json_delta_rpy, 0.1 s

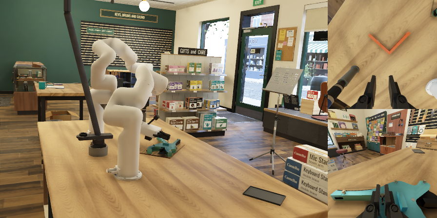R 393 -3 835, 71 -68 -21, -69 -72 -1, 8. L 431 431 963, 0 0 -100, -69 -72 0, 26. Camera -349 -1552 1293, 42 89 -17, 91 -41 6

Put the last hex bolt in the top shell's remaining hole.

{"right": {"position": {"x": -0.2, "y": -0.2, "z": -1.2}, "rotation": {"roll": 0.4, "pitch": -0.1, "yaw": 0.0}, "grip": 0.07}}
